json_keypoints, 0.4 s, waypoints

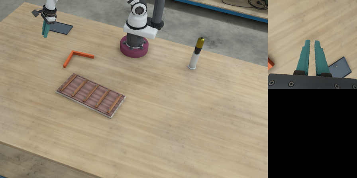R 198 -470 857, 14 -28 -95, -55 -82 16, 11. Camera 1196 291 1781, -65 -14 -75, -31 95 9
{"arm": {"points": [181.6, -436.6, 971.1, 206.7, -457.0, 854.5, 189.6, -482.4, 859.4]}}

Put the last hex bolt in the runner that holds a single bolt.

{"arm": {"points": [129.1, -487.6, 956.3, 135.7, -494.6, 835.7, 108.5, -509.1, 839.0]}}
